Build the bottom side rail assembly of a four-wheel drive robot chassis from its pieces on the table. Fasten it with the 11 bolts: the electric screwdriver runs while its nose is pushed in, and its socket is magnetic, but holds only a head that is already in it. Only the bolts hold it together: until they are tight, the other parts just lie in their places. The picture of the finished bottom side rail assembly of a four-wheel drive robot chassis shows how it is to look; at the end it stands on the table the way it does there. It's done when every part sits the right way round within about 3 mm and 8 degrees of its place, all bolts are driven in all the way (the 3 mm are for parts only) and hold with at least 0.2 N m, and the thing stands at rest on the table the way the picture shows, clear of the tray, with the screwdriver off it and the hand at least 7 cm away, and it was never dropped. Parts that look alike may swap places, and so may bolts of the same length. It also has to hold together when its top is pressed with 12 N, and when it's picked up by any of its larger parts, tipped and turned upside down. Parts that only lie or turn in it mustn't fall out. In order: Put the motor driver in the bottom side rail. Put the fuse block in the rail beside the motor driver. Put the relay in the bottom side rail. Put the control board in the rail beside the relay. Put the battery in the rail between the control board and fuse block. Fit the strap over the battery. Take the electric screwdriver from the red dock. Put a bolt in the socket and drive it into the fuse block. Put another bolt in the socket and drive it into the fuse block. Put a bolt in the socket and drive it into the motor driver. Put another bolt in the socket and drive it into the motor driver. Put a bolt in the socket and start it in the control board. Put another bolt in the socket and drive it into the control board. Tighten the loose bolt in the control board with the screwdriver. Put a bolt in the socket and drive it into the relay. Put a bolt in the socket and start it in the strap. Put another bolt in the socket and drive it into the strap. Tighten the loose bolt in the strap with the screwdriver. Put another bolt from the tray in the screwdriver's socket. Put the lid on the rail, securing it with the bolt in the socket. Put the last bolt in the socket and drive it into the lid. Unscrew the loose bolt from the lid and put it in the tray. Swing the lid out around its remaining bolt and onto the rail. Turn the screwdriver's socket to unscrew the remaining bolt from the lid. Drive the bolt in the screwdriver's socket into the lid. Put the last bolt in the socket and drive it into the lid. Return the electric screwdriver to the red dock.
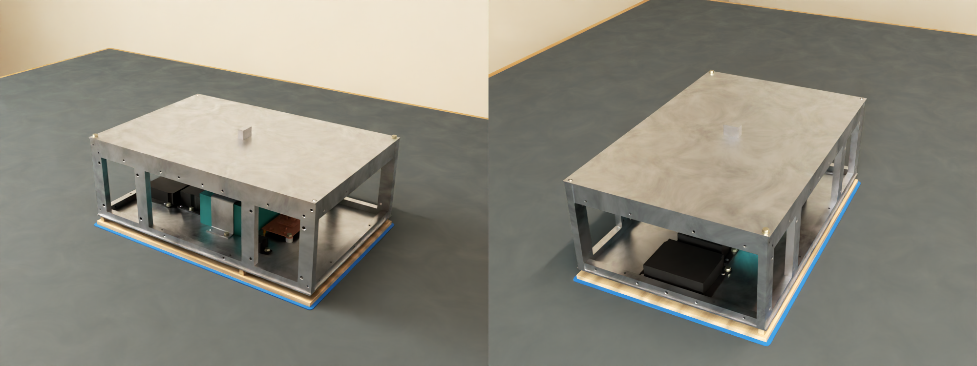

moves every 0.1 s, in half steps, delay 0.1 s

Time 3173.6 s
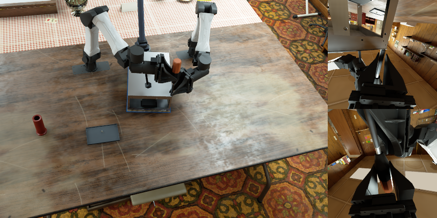C551 R537766509600500496504501600036 L537794509418508443557500418018

L499502502501524498500
L500502500501514498500
L500502500500506500500
L500502500500502500500
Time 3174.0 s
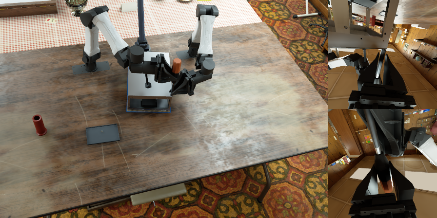C551 R537766509600500497503501600036 L537794509411508455545500411018

L500502500500502500483
hold
hold
hold
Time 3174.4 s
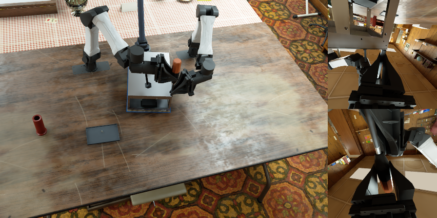C551 R537766509600500496504501600036 L536794509410508456544500410011

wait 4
L501500498500498500500
L501500498502492501500
L503500499502482501500
L504498500502472501500
L505498498501464503500
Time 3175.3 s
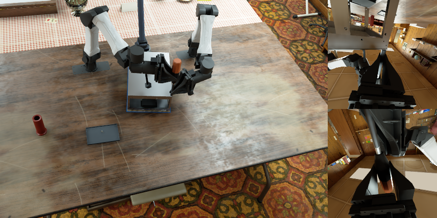C551 R537766509600500497503501600036 L536794509413508450550499413010

L505498498503460504500
L505498498503460504500
L504500500503460504500
L504500500503458504500
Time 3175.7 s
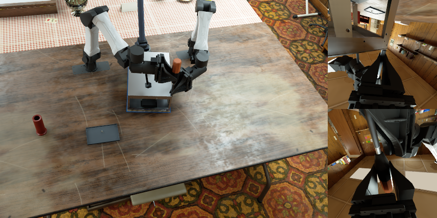C551 R537766509600500496504501600036 L537794509428508431569500428010

L504500500503458504500
L503500499503458504500
L503498499503458504500
L504498500503460504500
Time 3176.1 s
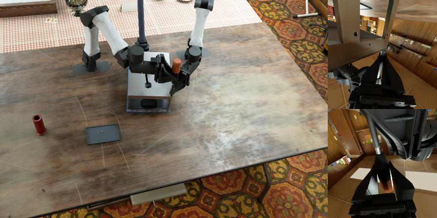C551 R536766509600500496504501600036 L537794509449508414586501449010

L504498500501466503500
L504496502501474503500
L502498501499484502500
hold
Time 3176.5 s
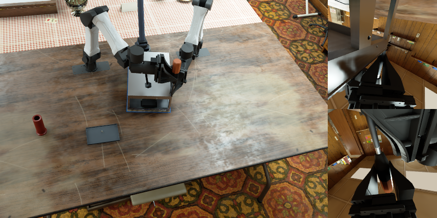C551 R536766509600500496504500600036 L536794510467508406595501467010

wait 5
L500498500500500500514
L500496500500500500507
hold
hold
hold
hold
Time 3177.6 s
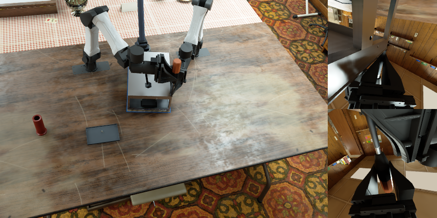C551 R537766509600500496504500600036 L537794510469508405595501469017

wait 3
L500498500500506500500
L498500499500514500500
L498500499498524499500
L500504500499532497500
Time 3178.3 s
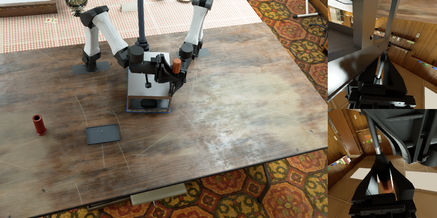C551 R537766509600500496504501600036 L536794510465508407594501465017

L498504499499538497500
L498504499499540497500
L498504499499540497500
L498504499499540497500
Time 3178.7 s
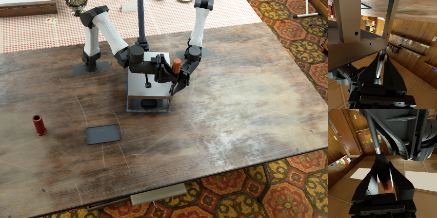C551 R537766509600500496504501600036 L537794509445507417583501445017

L496504500499540497500
L496504500501540498500
L497504501502540496500
L499506502502540496500
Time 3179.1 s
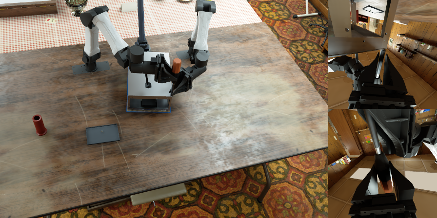C551 R537766509600500496504501600036 L537794509425507434566500425017

L499504502499534497500
L499502502501526498500
L499502502500516500500
hold
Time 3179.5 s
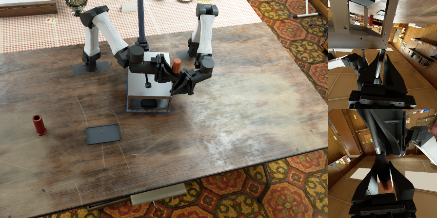C551 R537766509600500497503501600036 L537794509412508453548500412017

hold
L500500500500500500483
hold
L501500498
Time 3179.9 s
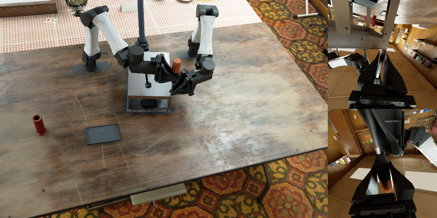C551 R537766509600500497503501600036 L537794509411507455545501411013

hold
hold
hold
hold
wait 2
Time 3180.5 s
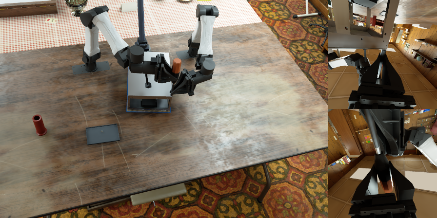C551 R537766509600500496504501600036 L537794509411507456544500410011

L501500498500494500500
L501498498500486500500
L504498497502474501500
L505498498504466502500
L505498498503460504500
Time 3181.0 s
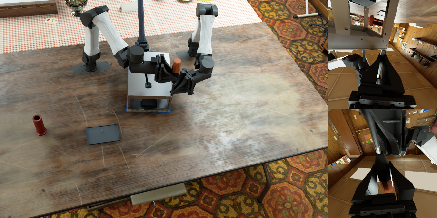C551 R537766509600500496504501600036 L537794509414508449551499414011

L505498498503458504500
L505498498503458504500
L504498500501458503500
L503498499501458503500
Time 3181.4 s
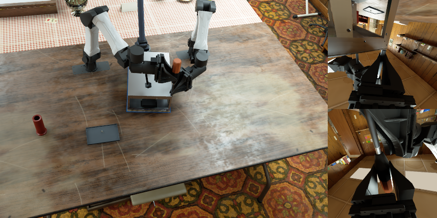C551 R537766509600499496504501600036 L537794509430508429571500429011

L503498499501458503500
L503498499503458504500
L502496501501460503500
L502496501501464503500
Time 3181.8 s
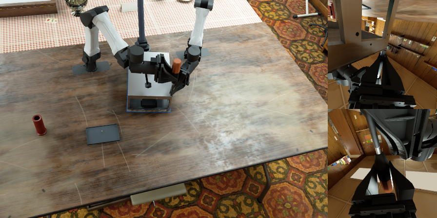C551 R536766509600500496504500600036 L537794510448508415585501448011

L502496501501474503500
L502496501499484502500
hold
hold
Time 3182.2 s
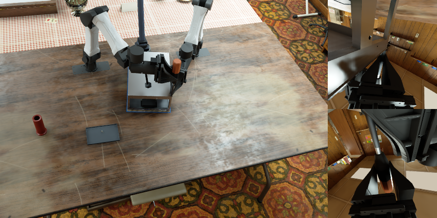C551 R536766509600500496504500600036 L537794510468509406595501468011

hold
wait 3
L500496500499500502514
L500496500499500502507
hold
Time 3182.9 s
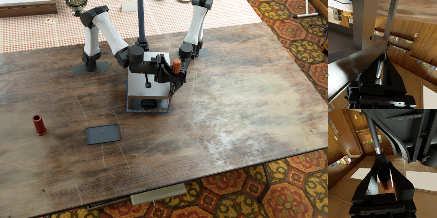C551 R536766509600500496504500600036 L536794510469508405595501469024

hold
hold
L498496499497504501500
L498498499498512499500
L496500498498522499500
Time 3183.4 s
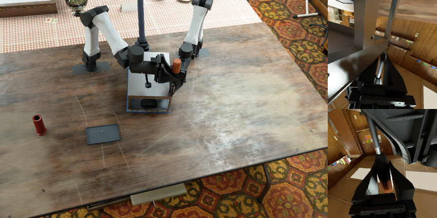C551 R536766509600500496504500600036 L536794510467508406594501467018

L499502497499532497500
L498502499499538497500
L497504501499540497500
L499504502499540497500
